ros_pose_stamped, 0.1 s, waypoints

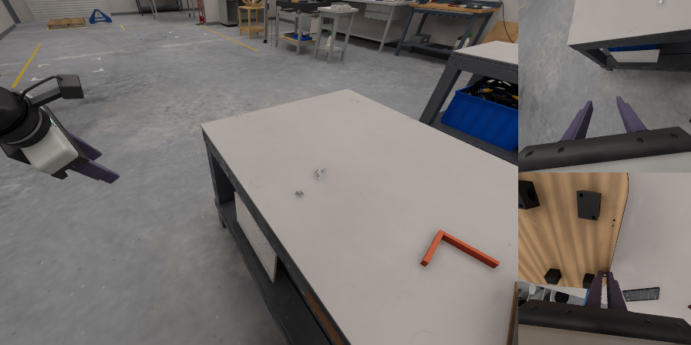R 100 -652 87, -36 34 -87, -68 -73 0, 11. L 513 342 257, 53 5 -85, -59 -70 -41, 57. Base. Camera 154 3 559, 76 2 -66, 3 -100 0
right_pose: {position: {x: 0.0996, y: -0.6523, z: 0.0868}, orientation: {x: -0.900, y: 0.353, z: 0.238, w: 0.095}}
right_gripper: {position: 0.0106}
left_pose: {position: {x: 0.5134, y: 0.3418, z: 0.2571}, orientation: {x: -0.889, y: 0.366, z: -0.245, w: 0.128}}
left_gripper: {position: 0.0566}
base: {forward: 0.0000, left: 0.0000, turn_left: 0.000}

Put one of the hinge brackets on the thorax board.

right_pose: {position: {x: 0.0999, y: -0.6524, z: 0.0848}, orientation: {x: -0.897, y: 0.357, z: 0.243, w: 0.098}}
right_gripper: {position: 0.0003}
left_pose: {position: {x: 0.5133, y: 0.3418, z: 0.2571}, orientation: {x: -0.889, y: 0.364, z: -0.246, w: 0.128}}
base: {forward: 0.0000, left: 0.0001, turn_left: 0.001}
